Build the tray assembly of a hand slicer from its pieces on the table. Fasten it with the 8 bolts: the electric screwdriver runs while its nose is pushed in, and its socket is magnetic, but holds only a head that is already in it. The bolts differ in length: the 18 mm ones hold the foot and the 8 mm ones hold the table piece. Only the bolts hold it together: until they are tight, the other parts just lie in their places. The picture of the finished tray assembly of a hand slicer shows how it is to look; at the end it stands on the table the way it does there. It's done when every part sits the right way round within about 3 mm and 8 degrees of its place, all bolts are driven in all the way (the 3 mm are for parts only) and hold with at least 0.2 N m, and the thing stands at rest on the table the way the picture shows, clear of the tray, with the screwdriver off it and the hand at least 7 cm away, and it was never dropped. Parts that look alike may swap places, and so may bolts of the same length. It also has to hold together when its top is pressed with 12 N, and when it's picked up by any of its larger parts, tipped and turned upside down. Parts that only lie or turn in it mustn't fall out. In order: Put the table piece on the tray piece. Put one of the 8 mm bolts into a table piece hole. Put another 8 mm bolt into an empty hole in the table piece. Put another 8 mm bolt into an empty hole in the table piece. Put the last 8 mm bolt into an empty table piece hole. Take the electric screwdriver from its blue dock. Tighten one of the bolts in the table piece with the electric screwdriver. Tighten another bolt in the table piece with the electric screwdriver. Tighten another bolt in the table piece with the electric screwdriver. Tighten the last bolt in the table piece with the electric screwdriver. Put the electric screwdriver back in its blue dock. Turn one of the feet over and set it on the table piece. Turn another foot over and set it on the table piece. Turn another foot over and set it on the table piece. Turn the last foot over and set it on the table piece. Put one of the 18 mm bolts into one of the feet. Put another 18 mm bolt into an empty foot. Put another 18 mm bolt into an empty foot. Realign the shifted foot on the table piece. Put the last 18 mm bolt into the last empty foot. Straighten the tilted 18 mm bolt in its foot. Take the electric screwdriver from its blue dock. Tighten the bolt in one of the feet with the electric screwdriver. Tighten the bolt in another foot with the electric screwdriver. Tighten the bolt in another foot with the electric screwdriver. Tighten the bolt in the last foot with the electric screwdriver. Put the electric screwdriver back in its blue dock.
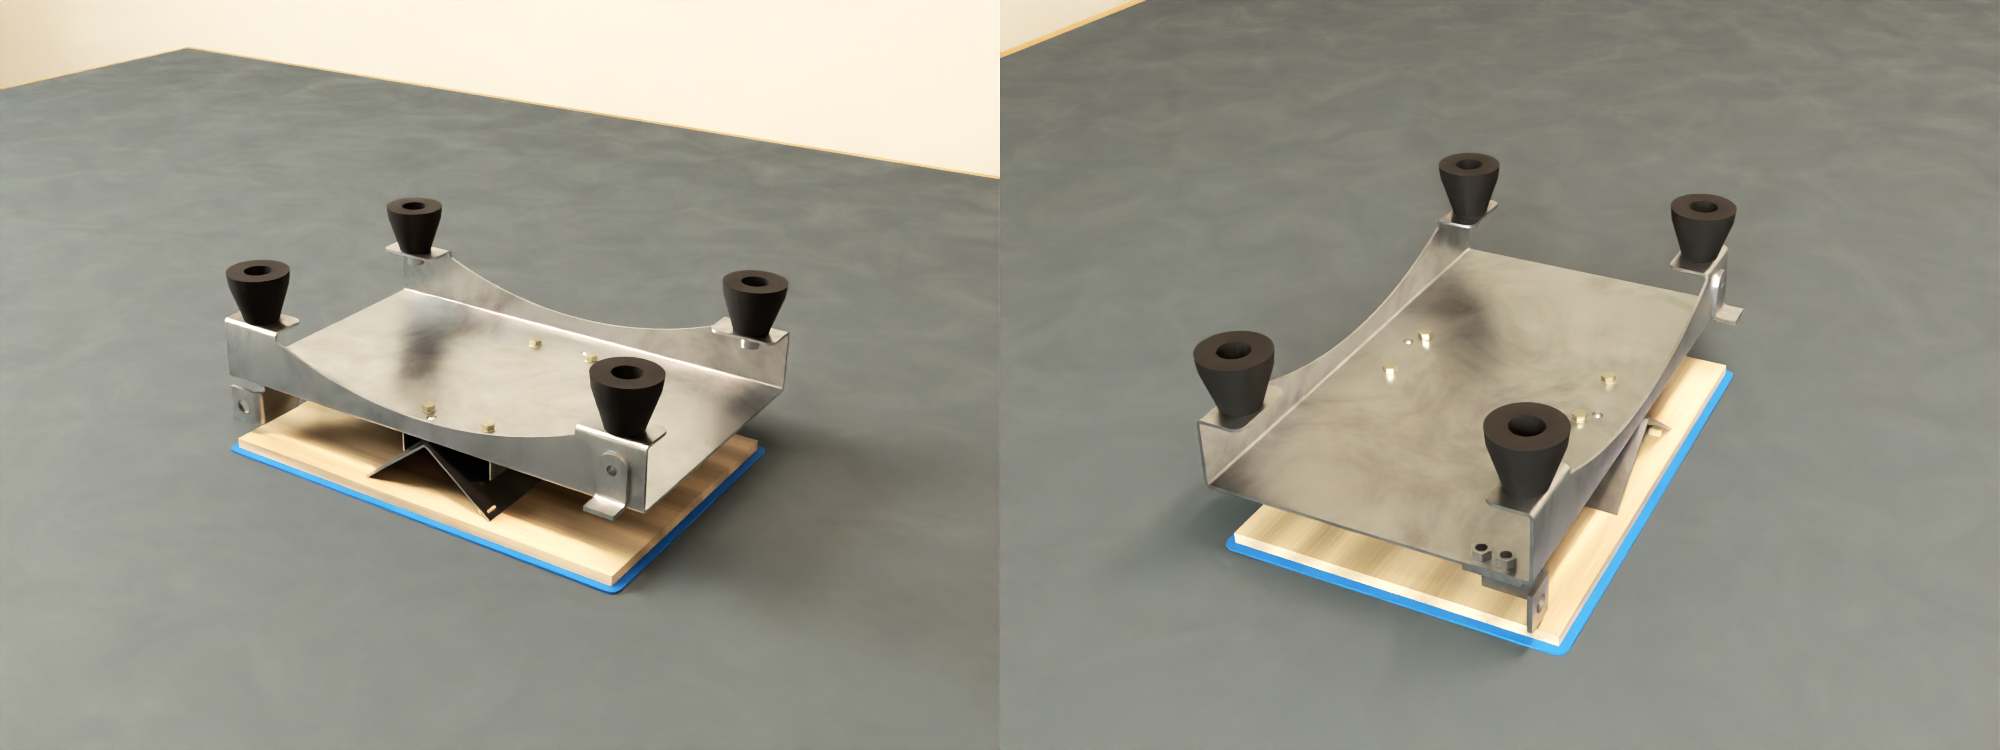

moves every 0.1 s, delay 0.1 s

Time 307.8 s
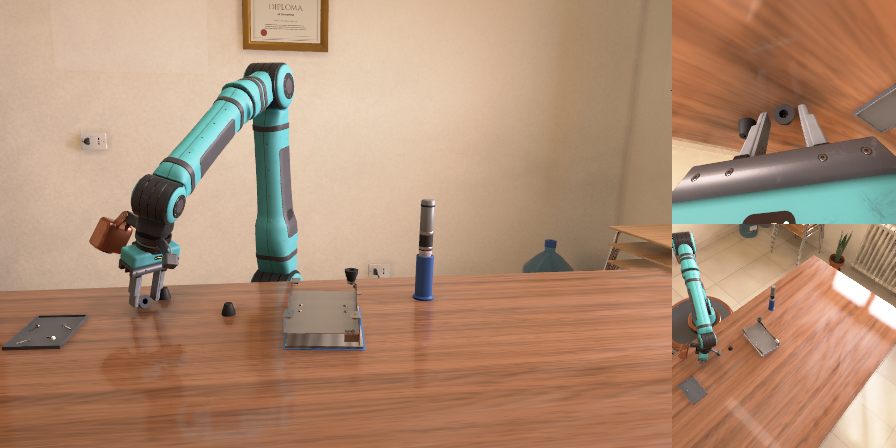C512 R401599525477596517441500419040

R498500503521500528500
R499500502519500524500
R500500502514500518500
R500500502510500512500
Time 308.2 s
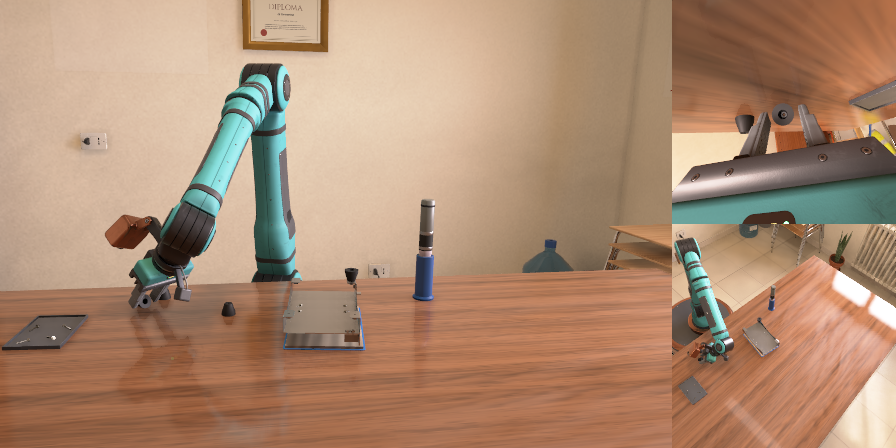C512 R400599525444572540441500419040

R500499502506500507500
hold
hold
hold
